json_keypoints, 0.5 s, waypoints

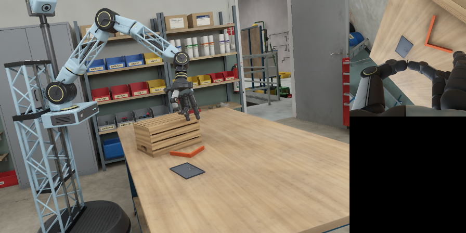R 761 -261 984, -10 -48 -87, 45 76 -47, 0, tips 0 -13 158, 30 115 164, 0 10 160, -30 114 165. Base. Camera 860 -1593 1250, -10 97 -20, 99 7 -13
{"arm": {"points": [772.8, -203.6, 1088.6, 756.6, -268.9, 988.7, 765.6, -253.7, 979.3], "thumb": [0.0, -13.1, 157.5], "index": [30.3, 115.1, 164.5], "middle": [0.0, 10.0, 159.8], "ring": [-30.3, 114.5, 165.2]}, "base": [0.0, 0.0, 0.000]}

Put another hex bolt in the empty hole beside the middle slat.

{"arm": {"points": [780.7, -18.0, 1118.8, 753.9, -112.4, 1049.1, 769.6, -106.3, 1037.7], "thumb": [0.0, -12.1, 157.8], "index": [30.3, 115.4, 164.4], "middle": [0.0, 8.9, 159.5]}}
